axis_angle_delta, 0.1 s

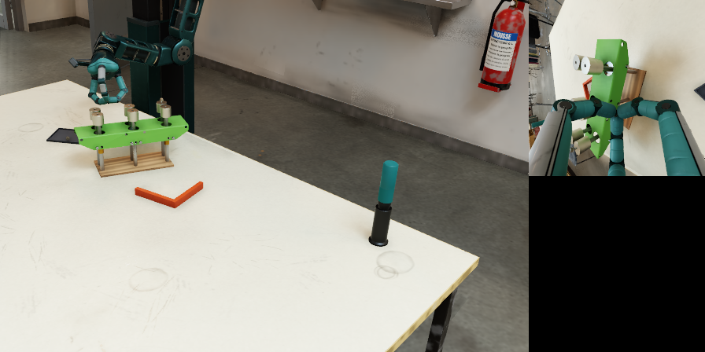R 193 -480 923, 58 -39 -71, -46 56 -69, 4, tips 0 -11 136, 8 5 135, -8 5 135. Base. Camera 1596 -1465 1572, -56 69 -46, 76 65 5

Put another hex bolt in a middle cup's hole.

position: 3.6 0.3 1.9; rotation: -0.57 -0.50 0.65 11.5; gripper: 0.0; thumb: 0.0 0.8 -0.5; index: -0.8 -0.7 -0.7; middle: 0.8 -0.7 -0.7
base: 0.0 0.0 0.0
